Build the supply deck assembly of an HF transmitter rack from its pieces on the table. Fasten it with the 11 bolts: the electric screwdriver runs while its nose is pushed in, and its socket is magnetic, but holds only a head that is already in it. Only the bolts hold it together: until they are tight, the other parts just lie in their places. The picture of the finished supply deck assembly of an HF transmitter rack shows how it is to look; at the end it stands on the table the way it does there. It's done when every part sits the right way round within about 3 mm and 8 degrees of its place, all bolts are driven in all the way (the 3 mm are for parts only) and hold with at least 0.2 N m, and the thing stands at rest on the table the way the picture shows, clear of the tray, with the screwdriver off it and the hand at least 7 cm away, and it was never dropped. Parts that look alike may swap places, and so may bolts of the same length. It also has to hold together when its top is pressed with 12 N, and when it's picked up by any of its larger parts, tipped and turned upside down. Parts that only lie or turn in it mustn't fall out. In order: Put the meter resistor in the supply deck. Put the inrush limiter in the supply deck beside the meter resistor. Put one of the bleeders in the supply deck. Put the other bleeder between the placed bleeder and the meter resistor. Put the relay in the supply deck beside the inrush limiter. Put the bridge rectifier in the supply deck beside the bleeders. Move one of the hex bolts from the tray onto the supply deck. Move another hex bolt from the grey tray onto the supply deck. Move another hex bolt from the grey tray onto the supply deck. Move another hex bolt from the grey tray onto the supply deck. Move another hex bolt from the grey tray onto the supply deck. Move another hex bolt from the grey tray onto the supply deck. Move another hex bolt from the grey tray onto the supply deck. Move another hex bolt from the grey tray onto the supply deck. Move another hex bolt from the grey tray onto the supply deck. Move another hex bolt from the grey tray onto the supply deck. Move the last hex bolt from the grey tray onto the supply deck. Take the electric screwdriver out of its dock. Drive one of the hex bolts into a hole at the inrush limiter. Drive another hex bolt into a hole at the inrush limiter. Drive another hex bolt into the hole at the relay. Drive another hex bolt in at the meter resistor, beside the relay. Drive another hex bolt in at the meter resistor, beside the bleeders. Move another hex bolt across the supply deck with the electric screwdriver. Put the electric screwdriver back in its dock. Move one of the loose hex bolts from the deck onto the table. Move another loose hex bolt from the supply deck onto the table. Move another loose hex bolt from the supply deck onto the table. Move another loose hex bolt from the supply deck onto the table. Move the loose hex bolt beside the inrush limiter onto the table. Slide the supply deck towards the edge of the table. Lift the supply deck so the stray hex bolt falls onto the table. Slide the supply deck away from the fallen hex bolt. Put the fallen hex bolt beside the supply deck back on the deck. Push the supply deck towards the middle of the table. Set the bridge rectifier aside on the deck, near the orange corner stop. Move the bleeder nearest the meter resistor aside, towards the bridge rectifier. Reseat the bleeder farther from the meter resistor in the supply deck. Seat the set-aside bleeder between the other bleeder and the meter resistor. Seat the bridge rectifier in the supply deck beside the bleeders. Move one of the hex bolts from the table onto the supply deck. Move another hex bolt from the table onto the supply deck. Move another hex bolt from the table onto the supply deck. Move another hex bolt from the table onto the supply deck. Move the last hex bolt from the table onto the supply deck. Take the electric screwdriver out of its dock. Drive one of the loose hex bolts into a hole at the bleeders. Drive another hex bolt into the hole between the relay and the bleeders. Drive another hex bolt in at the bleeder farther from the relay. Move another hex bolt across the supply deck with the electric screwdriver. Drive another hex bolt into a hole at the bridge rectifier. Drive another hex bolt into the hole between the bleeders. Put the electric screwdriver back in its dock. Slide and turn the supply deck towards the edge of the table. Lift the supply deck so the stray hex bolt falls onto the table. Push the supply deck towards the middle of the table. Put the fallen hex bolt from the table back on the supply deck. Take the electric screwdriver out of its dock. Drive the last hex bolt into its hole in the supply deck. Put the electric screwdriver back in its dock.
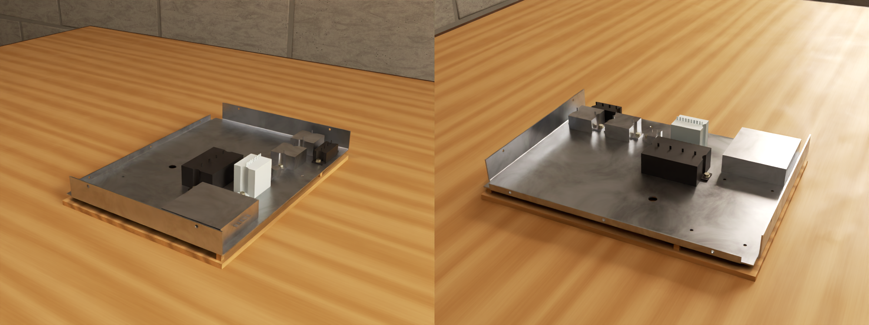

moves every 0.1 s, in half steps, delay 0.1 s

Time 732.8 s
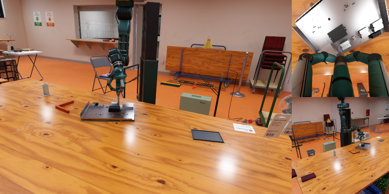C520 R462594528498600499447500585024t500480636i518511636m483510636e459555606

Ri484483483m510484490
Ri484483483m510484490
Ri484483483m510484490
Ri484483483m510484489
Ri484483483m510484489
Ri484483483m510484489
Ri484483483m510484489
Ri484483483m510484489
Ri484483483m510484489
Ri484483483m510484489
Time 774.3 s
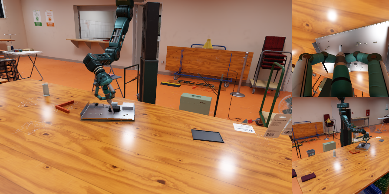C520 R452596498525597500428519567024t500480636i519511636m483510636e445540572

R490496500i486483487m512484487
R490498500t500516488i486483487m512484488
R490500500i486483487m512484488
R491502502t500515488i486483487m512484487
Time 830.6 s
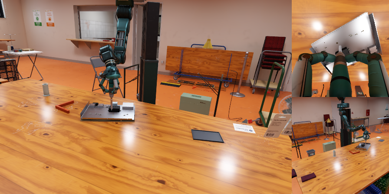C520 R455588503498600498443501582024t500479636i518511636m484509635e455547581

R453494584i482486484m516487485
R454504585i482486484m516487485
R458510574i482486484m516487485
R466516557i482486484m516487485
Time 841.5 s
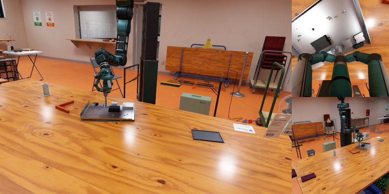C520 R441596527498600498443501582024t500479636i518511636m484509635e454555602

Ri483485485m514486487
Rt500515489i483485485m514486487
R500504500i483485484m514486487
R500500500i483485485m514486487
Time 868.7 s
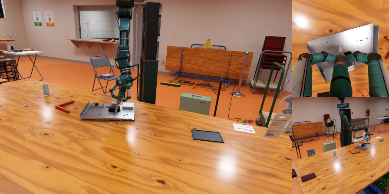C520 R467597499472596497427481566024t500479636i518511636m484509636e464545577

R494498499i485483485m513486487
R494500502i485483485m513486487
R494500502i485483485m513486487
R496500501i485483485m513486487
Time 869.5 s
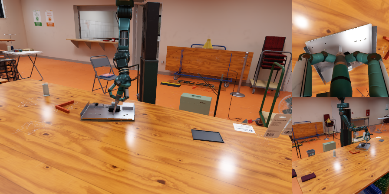C520 R465597499472596497427481566024t500479636i518511636m484509636e463545577

R497496503i485483485m513486487
R497496503i485483485m513486487
R496498501500496500500i485483485m513486487
R497500500506478501500i485483485m513486487
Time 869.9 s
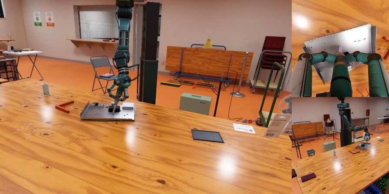C520 R464597499472596497427481566024t500479636i518511636m484509636e463545578

R497498500513456500500i485483485m513486487
R497498500516444500500i485483485m513486487
R499498498514444501500i485483485m513486487
R502498499504484499500i485483485m513486487
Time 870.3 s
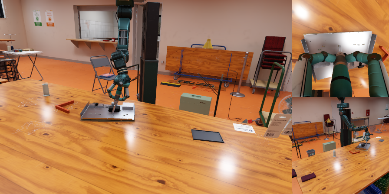C520 R463597499473596497413477543024t500479636i518511636m484509636e462543574

R503498500493530498500i485483485m513486487
R501500502486556499500t500516488i485483485m513486487
R500500503483558498500i485483485m513486487
R493496501490538491500i485483485m513486487
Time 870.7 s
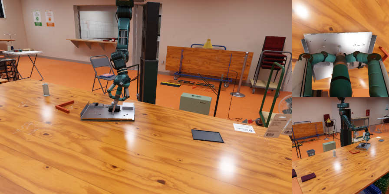C520 R463597499473596497417478552024t500479636i518511636m484509636e462544575

R483496501497516481500i485483485m513486487
R476496499501502476500i485483486m513486487
R476498499501500476500i485483486m513486487
R476498499501500476500t500516489i485483485m513486487
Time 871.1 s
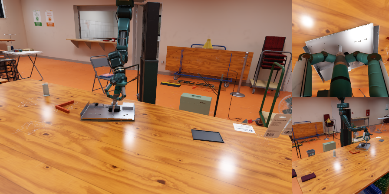C520 R461597499483599498426489566024t500479636i518511636m484509636e459545577

R479498499501500479500i485483485m513486487
R486498499501500486500i485483485m513486487
R494500499501500494500i485483486m513486487
R500498500i485483486m513486487
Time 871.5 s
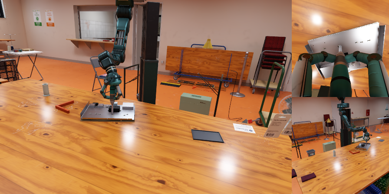C520 R457597499498600498425499566024t500479636i518511636m484509636e454544576

Ri485483486m513486487
Ri485483486m513486487
Ri485483486m513486487
Ri485483486m513486487
Ri485483486m513486487
Ri485483486m513486487
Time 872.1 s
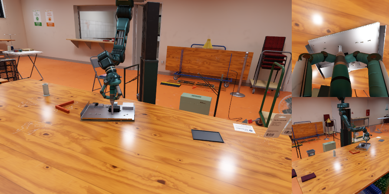C520 R457597499498600498425500566024t500479636i518511636m484509636e454544576

R500496500i485483486m513486487
R500494500i485483485m513486487
R503486500i485483485m513486487
R503478500i485483485m513486487
R498468504i485483485m513486487
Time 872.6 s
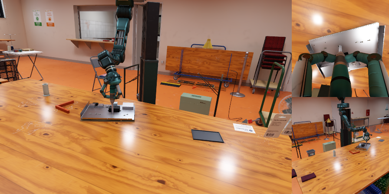C520 R457595499498600498425500566024t500479636i518511636m484509636e454544576

R491462510i485483485m513486487
R477462522i485483485m513486487
R465468537i485483485m513486487
R448476551i485483485m513486487
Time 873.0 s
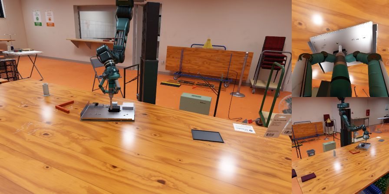C520 R454588502498600498425500566024t500479636i518511636m484509636e453545577

R435484559i485483485m513486487
R423492564i485483485m513486487
R421500568i485483485m513486487
R429506562i485483485m513486487
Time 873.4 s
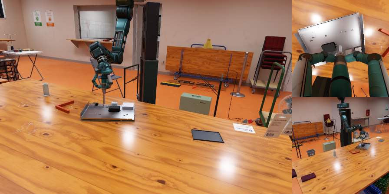C520 R440585514498600498425500566024t500479636i518511636m484509636e449548585

R438512551i485483485m513486487
R455516537i485483485m513486487
R471520527i485483485m513486487
R484518516i485483485m513486487
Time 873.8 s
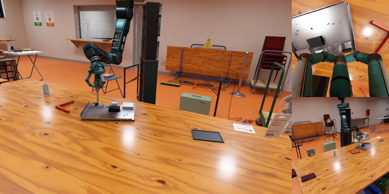C520 R429588524498600498425500566024t500479636i518511636m484509636e446551592

R495514507i485483486m513486487
R500508503i485483485m513486487
Ri485483485m513486487
Ri485483485m513486487
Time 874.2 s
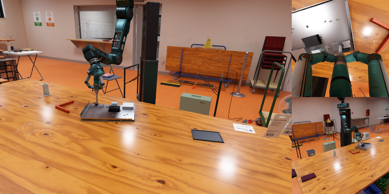C520 R427591526498600498425500566024t500479636i518511636m484509636e446551594

Ri485483485m513486487
Ri485483485m513486487
Ri485483485m513486487
Ri485483485m513486487
Ri485483485m513486487
Ri485483485m513486487
Ri485483485m513486487
Ri485483485m513486487
Ri485483485m513486487
Ri485483485m513486487
Ri485483485m513486487
Ri485483485m513486487
R500500500i485483485m513486487
R500504500i485483485m513486487
R501508502i485483485m513486487
R501512502i485483485m513486487
R500512500i485483485m513486487
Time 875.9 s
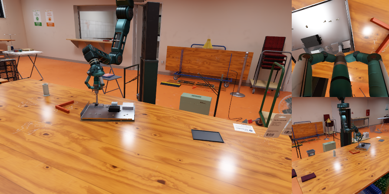C520 R427592526498600498425500566024t500479636i518511636m484509636e446551594

R500508500i485483485m513486487
Ri485483485m513486487
R500500500i485483485m513486487
Ri485483485m513486487
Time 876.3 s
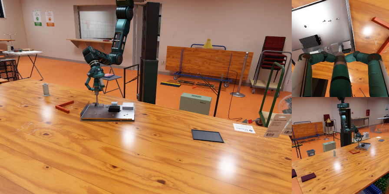C520 R427594526498600498425500566024t500479636i518511636m484509636e446552594

Ri485483485m513486487
Ri485483485m513486487
Ri485483485m513486487
Ri485483485m513486487
Ri485483485m513486487
R500500500i485483485m513486487
Ri485483485m513486487
Ri485483485m513486487
Ri485483485m513486487
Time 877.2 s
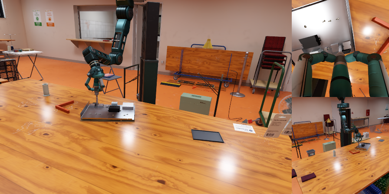C520 R427594526498600498425500566024t500479636i518511636m484509636e446552594

Ri485483485m513486487
Ri485483485m513486487
Ri485483485m513486487
Ri485483485m513486487
Ri485483485m513486487
Ri485483485m513486487
Ri485483485m513486487
Ri485483485m513486487
R501498502i485483485m513486487
Ri485483485m513486487
R504498502i485483485m513486487
Ri485483485m513486487
R503498500i485483485m513486487
R503498500i485483486m513486487
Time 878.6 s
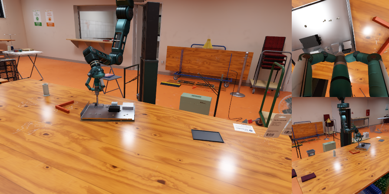C520 R428594526498600498425500566024t500479636i518511636m484509636e447552595

R503498500i485483486m513486487
R503498500i485483486m513486487
R503498500i485483485m513486487
Ri485483485m513486487
